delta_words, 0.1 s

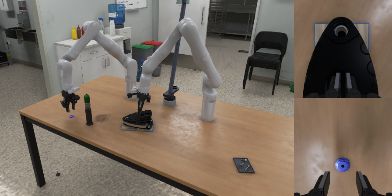R -534 774 1528, 0 100 0, -54 0 -84, 42. L -48 739 1412, -18 98 1, 9 0 100, 7. Camera 844, 0 42 91, 100 0 0

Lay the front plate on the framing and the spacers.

R right 0 L right 3 away 1 tipaway 0 close 2
